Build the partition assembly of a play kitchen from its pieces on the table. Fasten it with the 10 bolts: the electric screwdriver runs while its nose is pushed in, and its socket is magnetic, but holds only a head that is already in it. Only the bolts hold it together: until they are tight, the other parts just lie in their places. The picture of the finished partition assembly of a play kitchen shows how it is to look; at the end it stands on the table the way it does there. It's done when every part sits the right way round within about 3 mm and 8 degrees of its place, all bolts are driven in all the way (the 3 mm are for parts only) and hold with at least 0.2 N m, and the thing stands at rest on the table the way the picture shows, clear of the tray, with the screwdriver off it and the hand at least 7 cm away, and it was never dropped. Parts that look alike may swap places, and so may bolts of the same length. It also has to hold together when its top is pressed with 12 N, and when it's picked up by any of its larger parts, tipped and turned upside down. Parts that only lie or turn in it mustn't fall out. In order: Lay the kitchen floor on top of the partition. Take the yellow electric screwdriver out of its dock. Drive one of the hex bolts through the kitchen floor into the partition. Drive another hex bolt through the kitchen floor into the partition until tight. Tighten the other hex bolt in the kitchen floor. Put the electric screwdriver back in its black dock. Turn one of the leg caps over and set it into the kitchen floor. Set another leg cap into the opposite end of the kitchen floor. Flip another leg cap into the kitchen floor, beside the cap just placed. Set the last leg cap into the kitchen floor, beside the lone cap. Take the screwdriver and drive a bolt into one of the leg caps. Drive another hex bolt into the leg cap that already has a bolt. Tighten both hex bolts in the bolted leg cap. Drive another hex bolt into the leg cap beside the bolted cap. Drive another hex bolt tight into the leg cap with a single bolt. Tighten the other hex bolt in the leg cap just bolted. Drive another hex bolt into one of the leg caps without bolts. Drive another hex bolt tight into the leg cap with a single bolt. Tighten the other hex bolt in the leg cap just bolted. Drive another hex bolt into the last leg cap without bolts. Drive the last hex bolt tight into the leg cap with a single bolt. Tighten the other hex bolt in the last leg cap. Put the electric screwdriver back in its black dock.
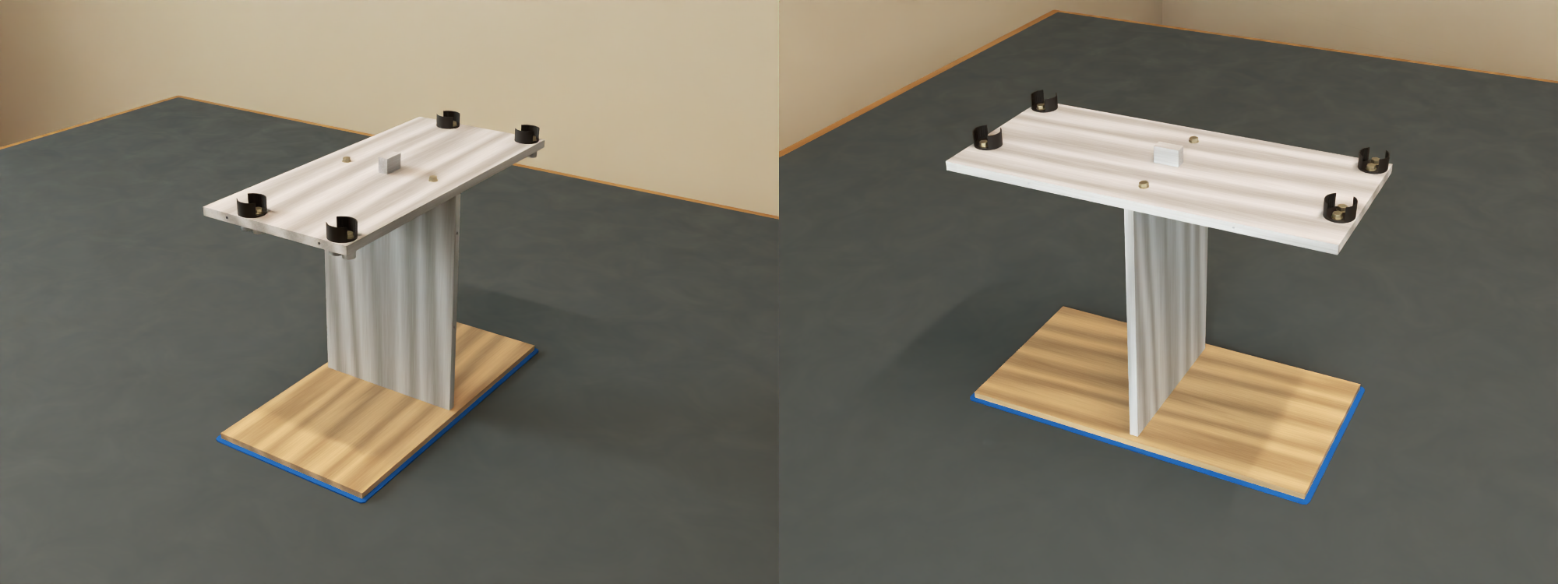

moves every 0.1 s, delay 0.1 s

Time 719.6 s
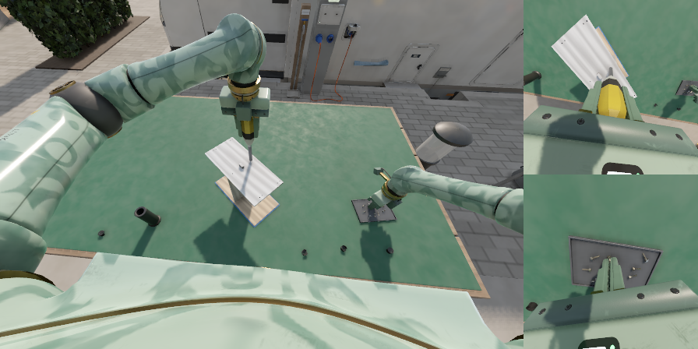C557 R611670322501600500590499544002e621568268 L490592344502600504600499490033e424551316 E505557

hold
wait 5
R500499499 L500501500
R500496499 L501502500
R497492500500499500500 L501504500
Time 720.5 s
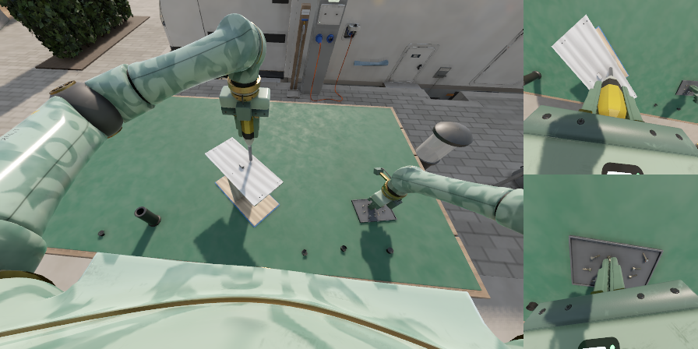C557 R611669322501600500590499544002e621568268 L490592344501600504600499490033e424551316 E505557

R493488501500498501500 L500504499
R484487501500495502500e504491501 L500504499
R472488501501492505500
R461493501501489507500 L500503500
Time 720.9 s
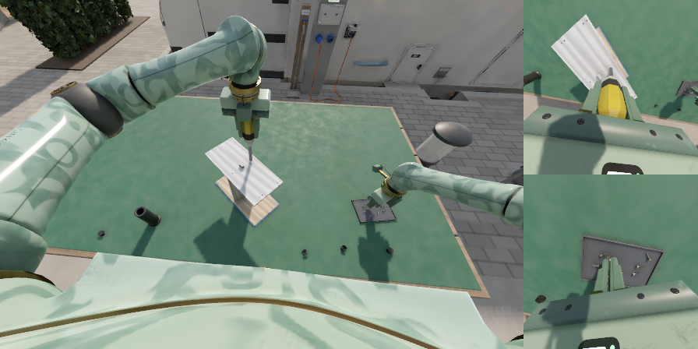C557 R605664322498600501587501550002e622564268 L490592344501600504600499490033e424551316 E505557

R453497502501487508500
R448500503502486509500
R448501503503485509500 L500503500
R448500502503485509500
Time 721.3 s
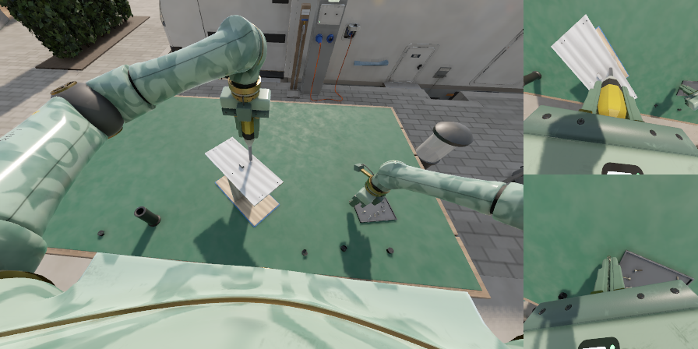C557 R584664323486599502574509567002e619567271 L490592344501600504600499490033e424551316 E505557

R448498501504485509500e489506510
R447498500504486509500
R447498500505486509500
R447498501505486509500
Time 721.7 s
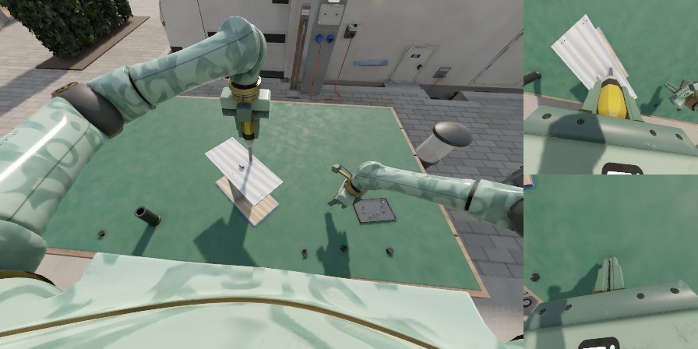C557 R565664324474597503559513579002e616570274 L490593344501600504600499490033e424551316 E505557

R447498502506486509500
R446499502506486509500
R445499501507486509500
R445499501508486509500e478512511 L500501500
